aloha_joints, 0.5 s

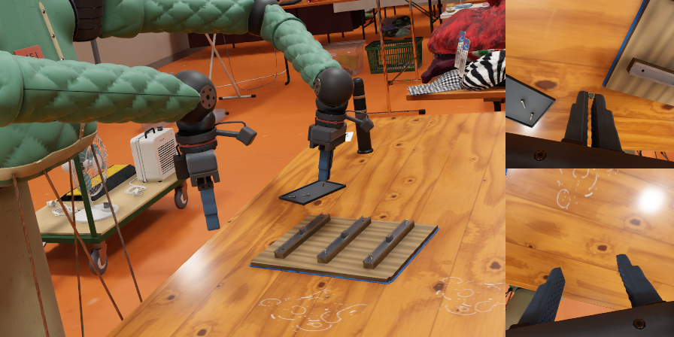R joints 95 54 -112 126 -99 74 43, 600 -211 202, 0 -1 -100, 50 -87 1, 60. L joints 71 60 -93 112 86 -79 48, 628 304 94, -22 -8 -97, -6 -99 10, 6. Torso joints 753. Camera 1190 -1274 635, -41 87 -29, 91 38 -15
[1.232, 1.042, -1.626, 1.949, 1.501, -1.372, 0.830, 0.06, 1.655, 0.940, -1.949, 2.208, -1.730, 1.293, 0.757, 0.54, 0.753]

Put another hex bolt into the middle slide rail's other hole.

[1.223, 0.974, -1.605, 2.007, 1.149, -1.220, 0.972, 0.00, 1.655, 0.940, -1.950, 2.208, -1.731, 1.293, 0.758, 0.54, 0.753]
